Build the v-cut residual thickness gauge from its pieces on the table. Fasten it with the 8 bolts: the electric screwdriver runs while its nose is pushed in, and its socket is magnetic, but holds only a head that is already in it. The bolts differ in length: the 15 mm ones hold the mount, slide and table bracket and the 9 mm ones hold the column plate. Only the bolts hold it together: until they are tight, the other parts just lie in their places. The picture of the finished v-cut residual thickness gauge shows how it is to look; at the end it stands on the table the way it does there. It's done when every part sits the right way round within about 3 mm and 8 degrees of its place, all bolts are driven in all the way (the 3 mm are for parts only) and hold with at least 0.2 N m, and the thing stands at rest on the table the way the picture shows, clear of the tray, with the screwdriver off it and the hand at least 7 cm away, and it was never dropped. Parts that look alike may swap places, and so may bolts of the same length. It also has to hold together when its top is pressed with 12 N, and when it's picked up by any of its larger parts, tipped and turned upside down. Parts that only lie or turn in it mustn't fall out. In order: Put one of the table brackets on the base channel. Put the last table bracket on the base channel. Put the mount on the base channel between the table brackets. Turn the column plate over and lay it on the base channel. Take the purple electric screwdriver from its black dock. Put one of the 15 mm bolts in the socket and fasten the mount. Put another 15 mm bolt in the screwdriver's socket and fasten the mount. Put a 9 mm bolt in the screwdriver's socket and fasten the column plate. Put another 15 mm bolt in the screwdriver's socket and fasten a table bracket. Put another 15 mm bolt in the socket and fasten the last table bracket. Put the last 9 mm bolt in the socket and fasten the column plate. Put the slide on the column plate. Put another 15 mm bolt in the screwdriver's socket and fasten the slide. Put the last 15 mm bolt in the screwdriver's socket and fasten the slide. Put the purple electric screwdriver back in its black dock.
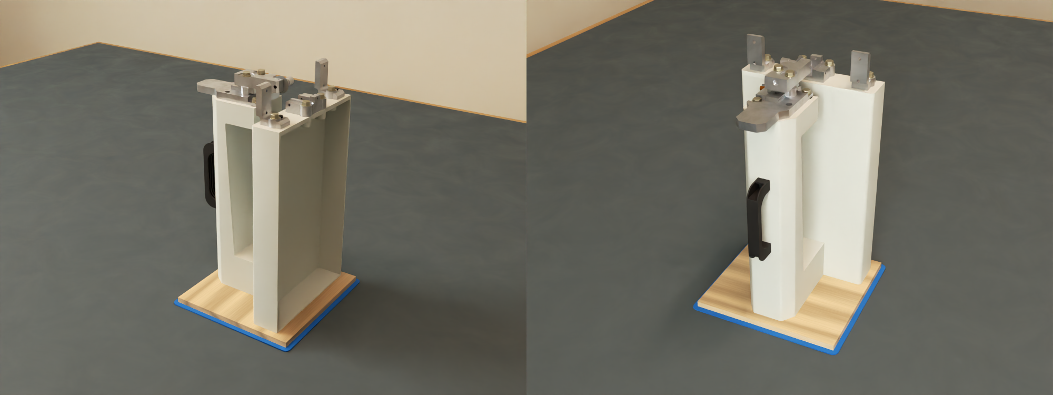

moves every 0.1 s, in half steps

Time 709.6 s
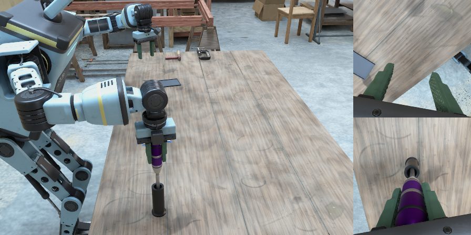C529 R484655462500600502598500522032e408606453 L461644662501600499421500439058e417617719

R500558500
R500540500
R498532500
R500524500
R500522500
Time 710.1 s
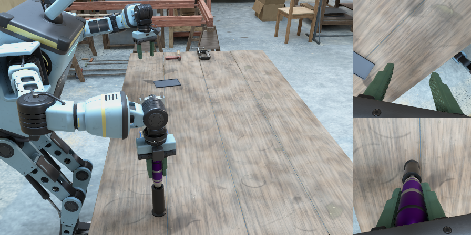C529 R484669462500600502598500522032e408609453 L461644662501600499421500439058e417617719

R500514500
hold
R500500500
hold
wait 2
R500500500500500500527
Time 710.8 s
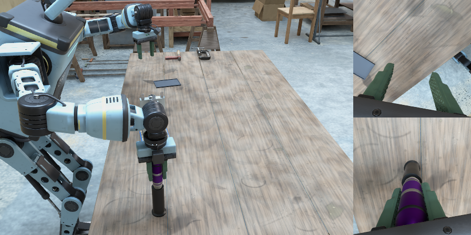C529 R484672462500600502598500522032e408609453 L461644662501600499421500439058e417617719

hold
hold
hold
hold
R500490500
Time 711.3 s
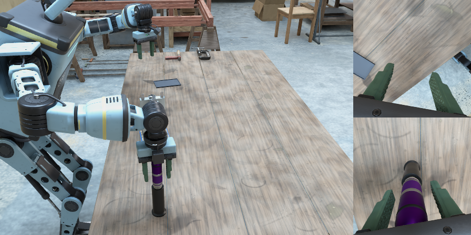C529 R484671462500600502598500522059e408609453 L461644662501600499421500439058e417617719

R500476498
R500454498
R500432500
R500420500
R500420502
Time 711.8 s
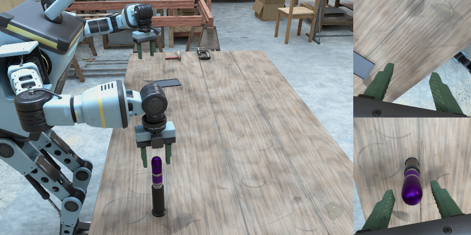C529 R484656462500600502598499522059e407606453 L461644662501600499421500439058e417617719

R500432502
R500450500
R500472498500500500500
hold
hold
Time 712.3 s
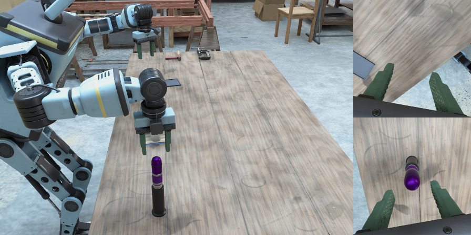C529 R484647462500600502598499522059e408603453 L461644662501600499421500439058e417617719

hold
hold
hold
hold
hold
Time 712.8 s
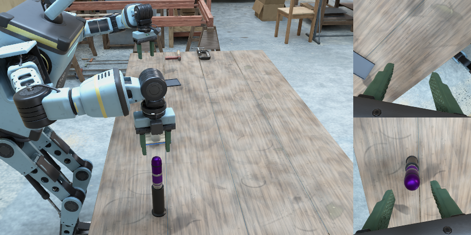C529 R484647462500600502598499522059e408603453 L461644662501600499421500439058e417617719

hold
hold
hold
hold
hold
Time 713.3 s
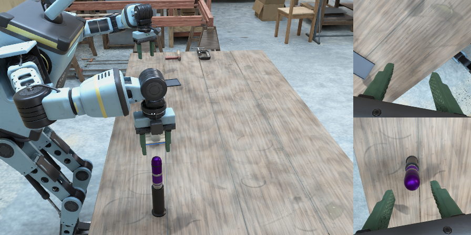C529 R484647462500600502598499522059e408603453 L461644662501600499421500439058e417617719

done
